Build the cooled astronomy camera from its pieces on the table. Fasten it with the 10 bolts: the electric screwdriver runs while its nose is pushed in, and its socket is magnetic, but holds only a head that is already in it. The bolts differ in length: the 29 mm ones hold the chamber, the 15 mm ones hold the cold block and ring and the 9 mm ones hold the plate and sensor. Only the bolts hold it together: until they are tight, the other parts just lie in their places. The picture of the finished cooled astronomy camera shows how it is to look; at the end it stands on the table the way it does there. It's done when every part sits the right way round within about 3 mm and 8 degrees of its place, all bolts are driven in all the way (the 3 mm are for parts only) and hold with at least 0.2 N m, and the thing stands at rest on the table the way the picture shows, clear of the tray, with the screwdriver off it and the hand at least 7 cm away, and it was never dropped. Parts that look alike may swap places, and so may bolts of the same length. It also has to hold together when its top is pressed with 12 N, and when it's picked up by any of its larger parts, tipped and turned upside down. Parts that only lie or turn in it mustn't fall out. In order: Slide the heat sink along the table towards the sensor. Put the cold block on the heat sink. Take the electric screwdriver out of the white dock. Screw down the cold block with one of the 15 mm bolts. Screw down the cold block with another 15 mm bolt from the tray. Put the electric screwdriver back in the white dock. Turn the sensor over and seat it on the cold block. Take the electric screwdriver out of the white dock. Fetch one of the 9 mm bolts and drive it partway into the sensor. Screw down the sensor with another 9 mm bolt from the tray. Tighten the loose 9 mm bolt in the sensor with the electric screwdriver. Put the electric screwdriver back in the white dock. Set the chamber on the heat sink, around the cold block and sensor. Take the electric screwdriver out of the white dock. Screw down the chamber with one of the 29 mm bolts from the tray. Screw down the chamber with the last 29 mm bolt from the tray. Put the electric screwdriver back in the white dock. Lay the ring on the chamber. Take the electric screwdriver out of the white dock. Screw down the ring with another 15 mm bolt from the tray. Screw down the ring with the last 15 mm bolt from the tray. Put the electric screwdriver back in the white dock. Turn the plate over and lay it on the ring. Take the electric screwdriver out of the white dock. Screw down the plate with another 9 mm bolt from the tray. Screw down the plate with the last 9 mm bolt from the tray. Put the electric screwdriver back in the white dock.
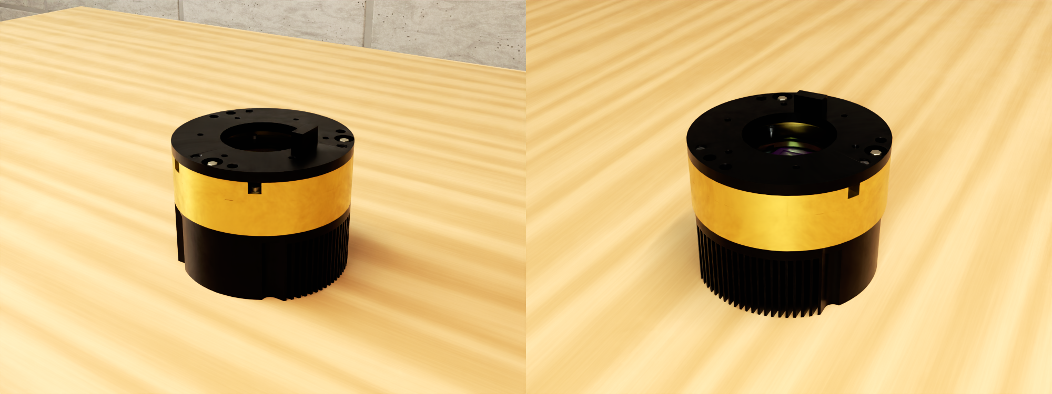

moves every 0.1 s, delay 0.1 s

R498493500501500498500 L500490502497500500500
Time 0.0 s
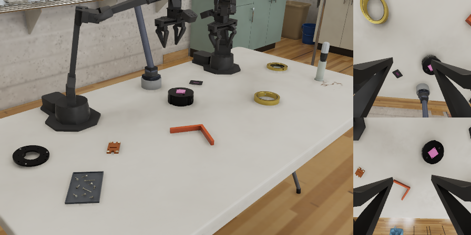C527 R496606614499600500571501571066 L548615638500600501429501429066

hold
hold
hold
L500489502
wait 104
R500498502500496498500 L504487504497501501500
R504510508500487499500 L512481509495504501500
R508524514501476499500 L523480516494507501500
R512537520501467499500 L534479522493510501500
R514545524501462499500 L541482528493512501500
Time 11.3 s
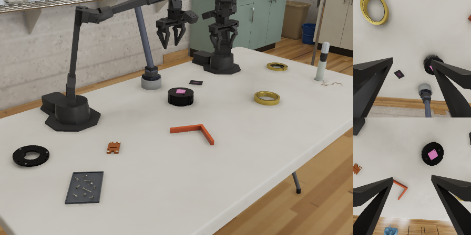C527 R497608616499600500562500578066 L550616639500600502426502432066

R513548527500458499500 L544489532494513501500
R510551529500455499500 L544495535495514501500
R506555531501453499500 L543499540495515500500
R503556531501453499500 L540503543495515500500
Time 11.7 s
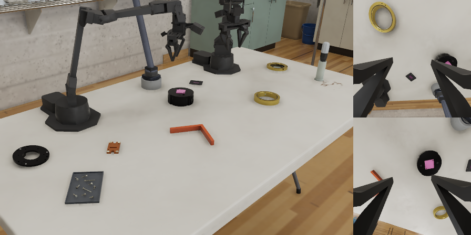C527 R501623623499600500522500598066 L563616646499600500417500444066

R501552528501456499500 L536507546495515500500
R500543523501463499500 L532510548495514500500
R499531517501473499500 L528513549495514500500
R499520512500483499500 L525514549496513500500
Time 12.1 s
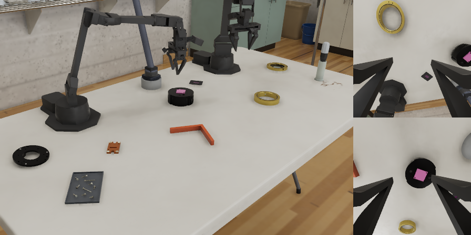C527 R502640632499600501473499596066 L574622659499600500408499460066

L521514546496512499500
L517511540496510499500
L512506530496507499500
L508501519496504499500
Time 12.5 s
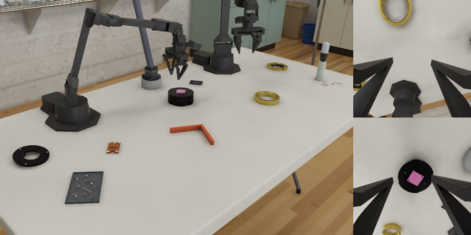C527 R501645634499600500459499591066 L581629673499600500404499474066

hold
L502494505
hold
hold
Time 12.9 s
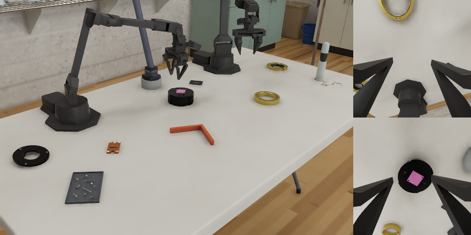C527 R501645634499600500459499591066 L583632678499600499403499477066

hold
hold
hold
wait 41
R501496499502495498500
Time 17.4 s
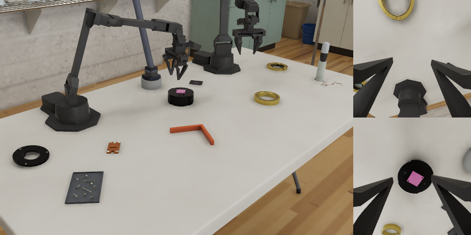C527 R501646634499600500459499591066 L583632678499600499403499477066

R502493494506488496500
R503495488510479494500
R504498481512472492500
R504501477514467489500
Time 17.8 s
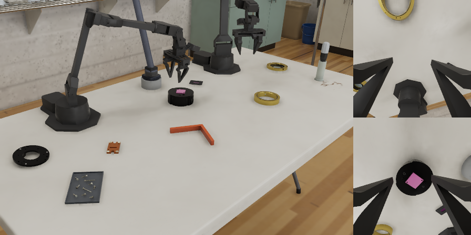C527 R501649633499600505445495584066 L583632678499600499403499477066

R503505475514464486500
R503506475513464484500
R502504476510468483500
R501500479508474484500
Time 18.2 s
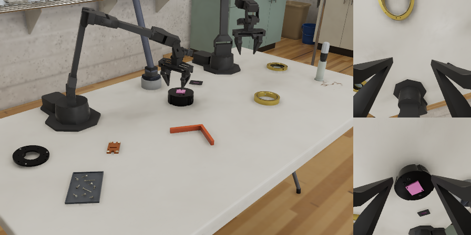C527 R502655625503598519416492553066 L583632678499600499403499477066

R501496484506482487500
R502492489504489489500
R502489494
hold
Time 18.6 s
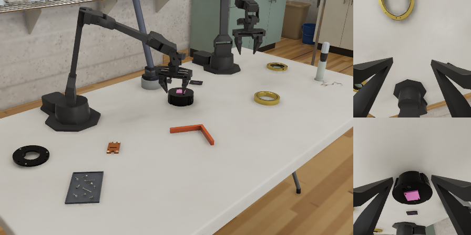C527 R501659620508596526406498534066 L583632678499600499403499477066

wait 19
R503486500501500496500
R503497503501501498500
R502510506501502500500
R503520509501504501500
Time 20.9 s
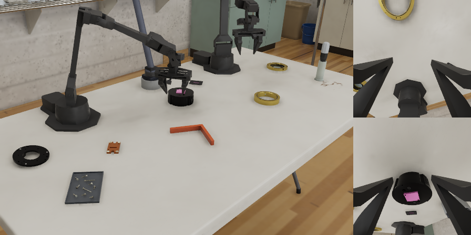C527 R501659620508596526406499533066 L583632678499600499403499477066

R503526512500505502500
R507521517500505501500
R511514521500504499500
R514507525
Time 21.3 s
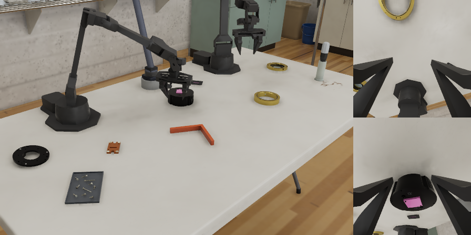C527 R502666623508596526407497538066 L583632678499600499403499477066

R515501527
R515497529501500498500
R515496533
R514493537
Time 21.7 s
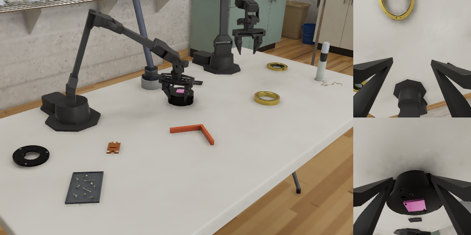C527 R505669628508597525408498539066 L583632678499600499403499477066

R514492538
R513491538
R512490538
R511490538
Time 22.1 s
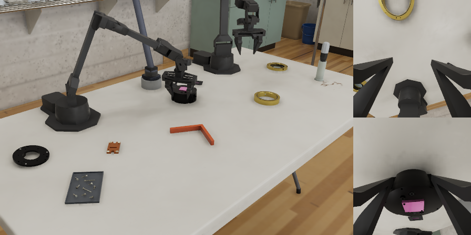C527 R508670637508597525408497540066 L583632678499600499403499477066

R511490537
R511490536
R511490533
R509490527
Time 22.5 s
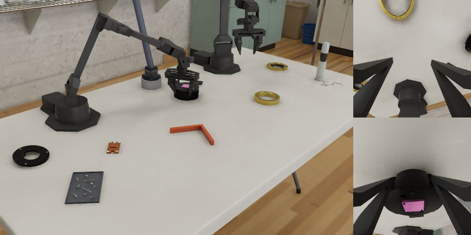C527 R511670645508597525408497540066 L583632678499600499403499477066

R507489521
R505489516
R504489513502499498500
hold
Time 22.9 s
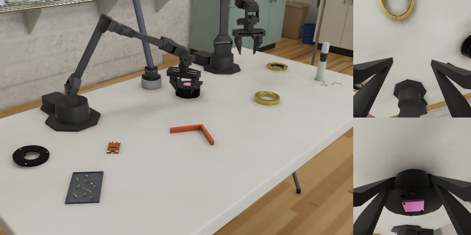C527 R512670650508597525408497540066 L583632678499600499403499477066

hold
R502490509
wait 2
R502490509
hold
R502487507
R501477501502499497500
R501466497502499496500
R502455499502499495500
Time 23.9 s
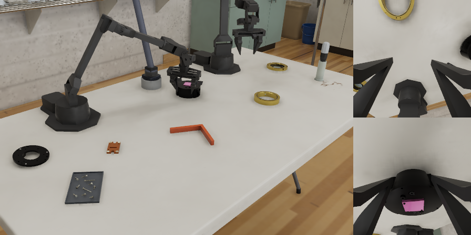C527 R512669651507597525408497540066 L583632678499600499403499477066

R504448502501499495500
R505454506498499497500
R505462511495499499500
R504464516491499501500
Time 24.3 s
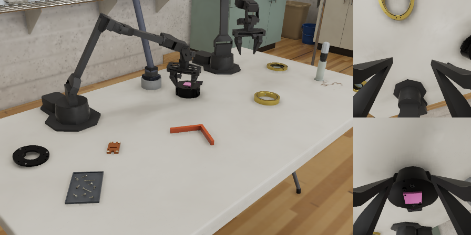C527 R512663650506597523408496539066 L583632678499600499403499477066

R504465519489499502500
R504468520489499503500
R505470519490499502500
R505474516491499502500
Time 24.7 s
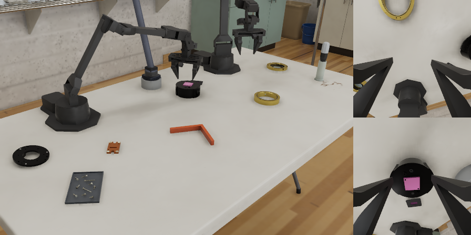C527 R513654654503599513408498539066 L583632678499600499403499477066

R504478513493499501500
R503482509495500500500
R502485506497500499500
hold
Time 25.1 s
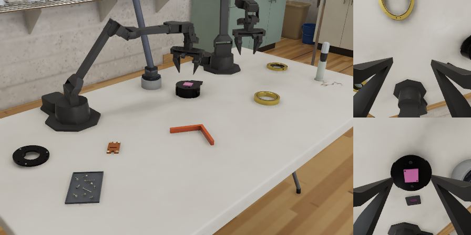C527 R514649658500600504408498538066 L583632678499600499403499477066

hold
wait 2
R501492502501500499500
hold
hold
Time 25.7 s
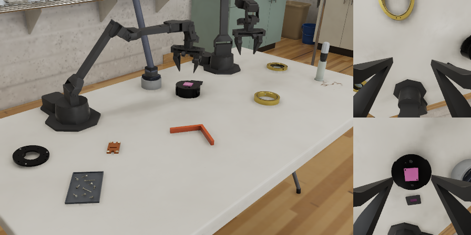C527 R514648659500600502408499538066 L583632678499600499403499477066

hold
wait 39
L500491500497501500500
hold
hold
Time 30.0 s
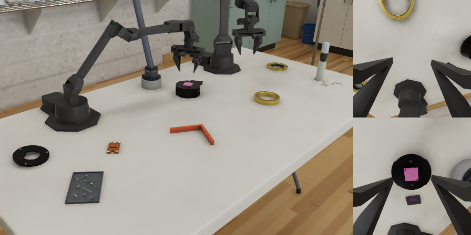C527 R514648659499600502408499538066 L583632678499600499403498477066

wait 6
R501492501
R504485490502505497500
R509477476503511496500
R513474460503518495500
R516470448503523494500
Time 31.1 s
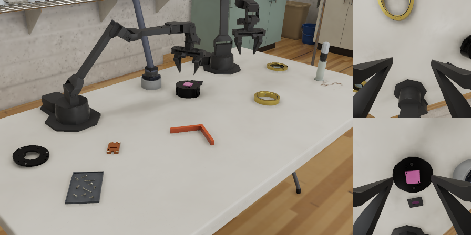C527 R515649656498600501410498543066 L583632678498600499403498478066

R515470441503526494500
R513474435503529495500
R509476429502531495500
R506477426502533495500
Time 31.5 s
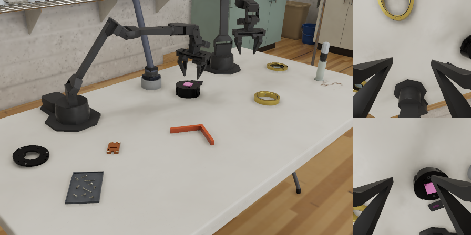C527 R519648638499600502426498567066 L583632678498600499403498478066

R501479427502532495500
R498481430502531495500
R494482432502532495500
R490482432501533495500
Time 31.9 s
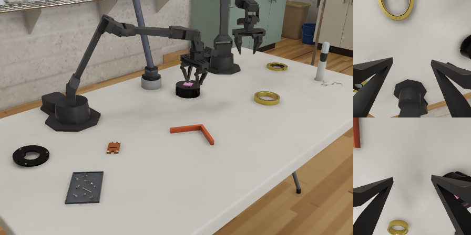C527 R519648616500600502453498588066 L583632678498600499403498478066

R487482430501534495500
R484483429501534495500
R480485428500535495500
R475487429500535495500
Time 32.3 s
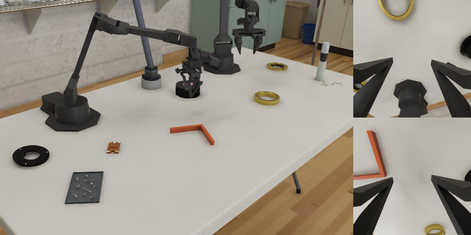C527 R515649594500600502488498599066 L583632678498600499403498478066

R471488434500535495500
R469490438500534495500
R464492442500535495500
R459495443499536495500
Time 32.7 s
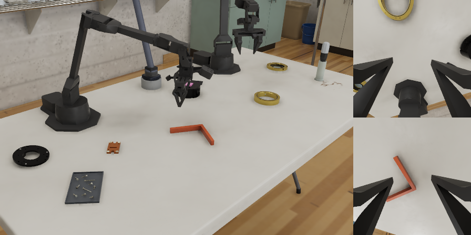C527 R506650574501600501526498597066 L583632678498600499403498478066

R454496445499537496500
R451496446499538496500
R448495451499537496500
R446495456499536496500
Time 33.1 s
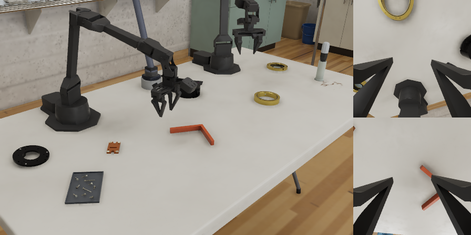C527 R492653557501600501562499579066 L583632678498600499403498478066

R443495461499537496500
R440496464498539497500
R438499468498540497500
R436502472498541497500
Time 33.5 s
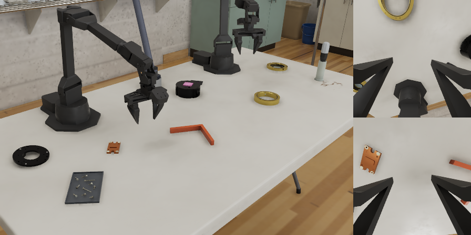C527 R474655545501600501588499547066 L583632678498600499403498478066

R440504478498538497500
R446505483498534497500
R457504489498526497500
R468502493498519497500
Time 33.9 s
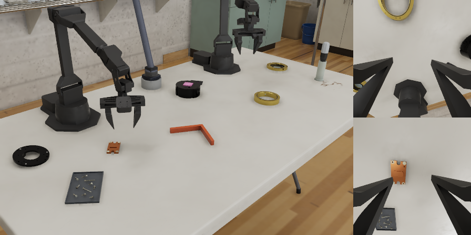C527 R455659539501600500600499509066 L583632678498600499403498478066

R480499496498512498500
R490496497498507498500
hold
hold
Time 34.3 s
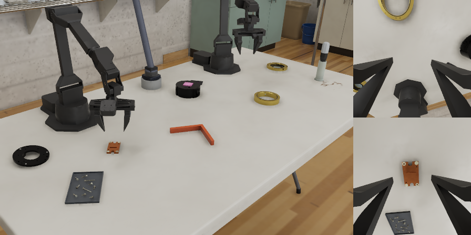C527 R449661538501600500600499495066 L583632678498600499403498478066

hold
hold
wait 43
R502493497497501498490
R501500495498500499500
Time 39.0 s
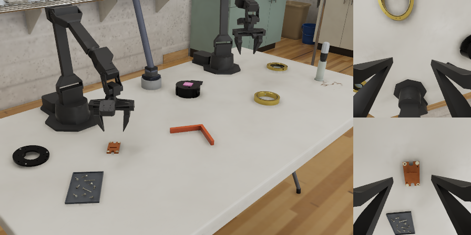C527 R448661538501600500600499495066 L583632678498600499403498478066

R500508492499499500500
R499514490
R498519490
R497516492
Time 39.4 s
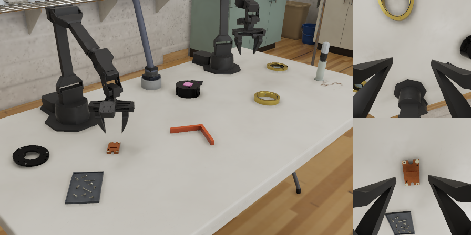C527 R448663537501600500600499496056 L583632678498600499403498478066

R498513495
hold
R499504499
hold
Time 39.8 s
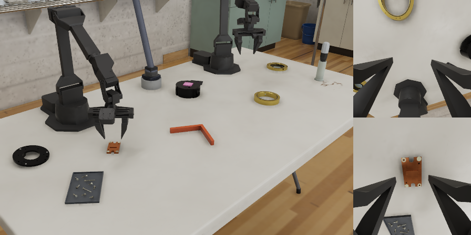C527 R448667535501600500600499496056 L583632678498600499403498478066

hold
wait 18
R500501499
R502507500
R503513502
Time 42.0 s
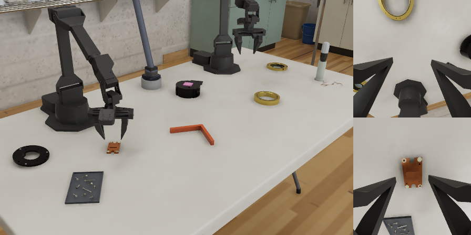C527 R448668535501600500600499496056 L583631678498600499403498478066

R503515502
R502513502
R501509501
hold
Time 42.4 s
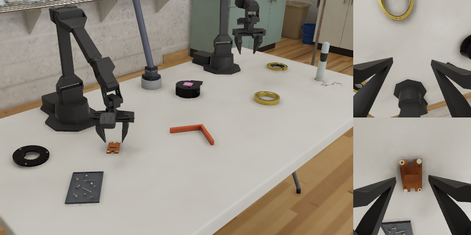C527 R448672536501600500600499496056 L583631678498600499403498478066

hold
hold
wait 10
R500502499
R500505498
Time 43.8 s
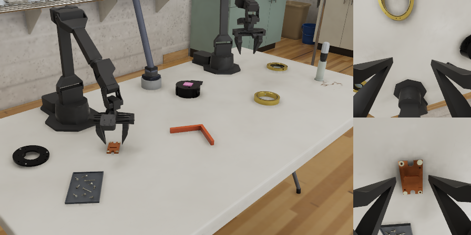C527 R448673536501600500600499496056 L583631678498600499403498478066

R499508498
R498510498
R498509498
hold
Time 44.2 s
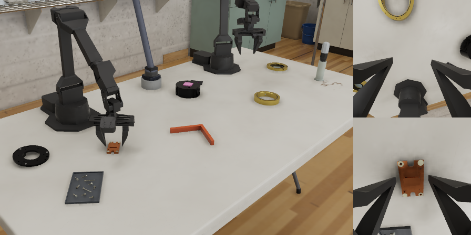C527 R448675535501600500600499496056 L583631678498600499403498478066

hold
hold
hold
hold
hold
R500500499
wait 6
R500500499500500500460
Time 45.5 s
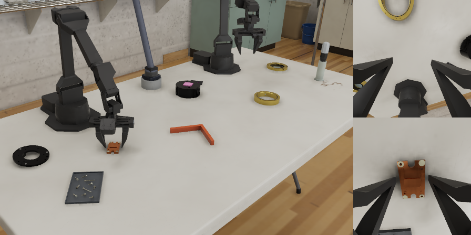C527 R448676535501600500600499496056 L583631678498600499403498478066

R500500499500500500460
R500500499500500499460
R500499499500500499460
R500499499500500499490
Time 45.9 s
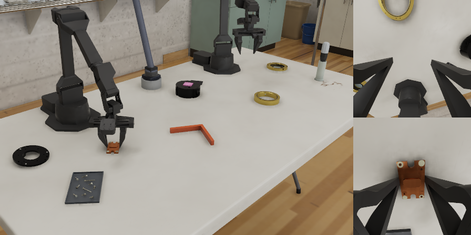C527 R448676535501600500600499496041 L583631678498600499403498478066

R500499499500500500490
R500499499500500500490
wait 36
R501497498499500499500 L503493499497499499500
R506486495498499498500 L515492495497496499500
R512475494497496496500 L529490491496491499500
R521467496496490496500 L543488491495487498500
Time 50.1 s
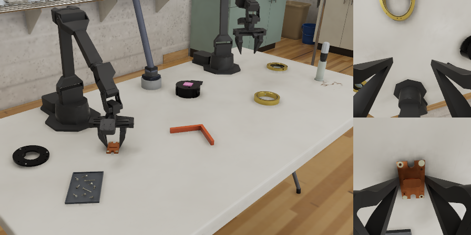C527 R448676535501600501600500496041 L585631678499600498403498476066

R531464500496483496500 L552488493496484498500
R541470507498474497500 L562486495495481497500
R549477513499466499500 L569484496495480497500
R557480521499459499500 L571484500495479497500
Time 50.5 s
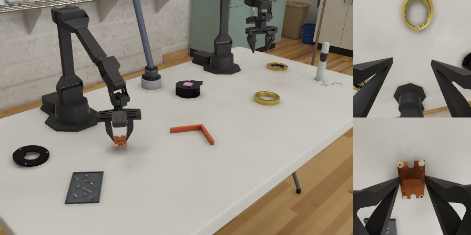C527 R456669537502600500599498516041 L600628676501600494408499460066

R562483528499454499500 L571484506495480497500
R565484535499452499500 L571485512495480497500
R565484541499451499500 L572485518495480496500
R562484546499452499500 L571486522496480496500
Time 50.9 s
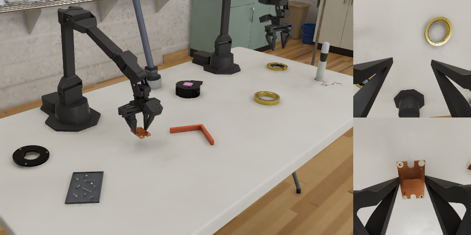C527 R474665545502600501580498561041 L622625678505599491419499442066

R557484550499453498500 L570487526496480496500
R553483553499453498500 L566486529496481495500
R549483556500454498500 L563485533497481495500
R544485558500457498500 L561485535497481495500
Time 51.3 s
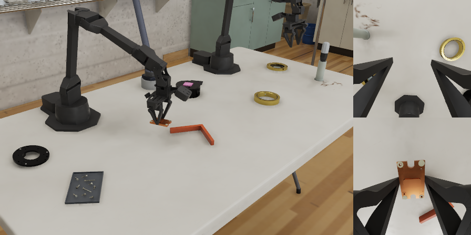C527 R490661561501600501539498592041 L643622686511599489433499426066

R539486559500459498500 L560487537497481495500
R535486562500459498500 L556487540497482495500
R531485566500458498500 L553487544497483495500
R527485570500458498500 L551486549497483495500
